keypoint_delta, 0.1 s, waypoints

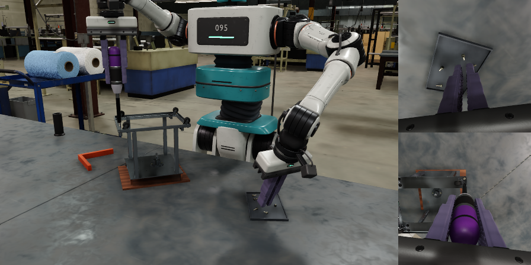R -232 128 954, 0 100 -1, -99 0 -15, 33. L 172 421 794, -18 91 37, -90 0 -43, 8. Base. Camera 459, 0 29 96, 100 0 0

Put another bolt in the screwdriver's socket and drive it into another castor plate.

R500500500490500499510500501 L501502500494500498502500502 B499500500
